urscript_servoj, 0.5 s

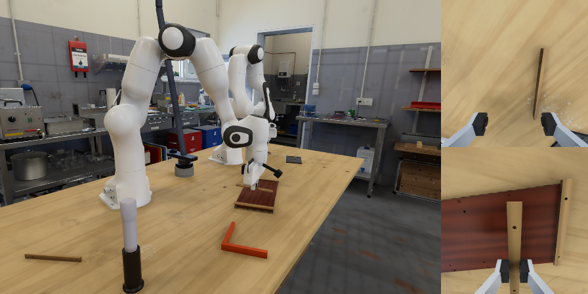R joints 40 20 -1 138 0 22 -154, 443 -52 69, 0 0 -100, 22 -97 0, 12. L joints -91 4 4 165 -2 10 -133, 86 705 73, 0 0 -100, 75 66 0, 68. Camera 904 -931 464, -57 79 -23, 81 59 2
servoj([0.6897, 0.3485, -0.0099, 2.4156, 0.0039, 0.3787, -2.6898]) # right
rq_move(217) # right
servoj([-1.5820, 0.0764, 0.0782, 2.8817, -0.0307, 0.1818, -2.3213]) # left
rq_move(38) # left

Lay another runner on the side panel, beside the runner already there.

servoj([0.6665, 0.4399, -0.0078, 2.3683, 0.0044, 0.3320, -2.8388]) # right
rq_move(247) # right
servoj([-1.5836, 0.0765, 0.0802, 2.8816, -0.0257, 0.1821, -2.3259]) # left
